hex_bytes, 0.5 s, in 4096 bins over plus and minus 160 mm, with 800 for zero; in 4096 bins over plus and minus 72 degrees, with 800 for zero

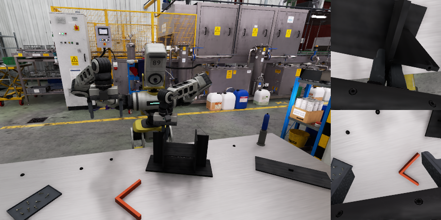R -253 279 713, 0 100 0, 98 0 22, 110. L 4 418 770, 0 100 0, -99 0 12, 5. Base. Camera 570, 0 34 94, 100 -1 0

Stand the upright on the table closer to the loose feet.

8008008008008008000008048038307F37FD7FEB54800800800
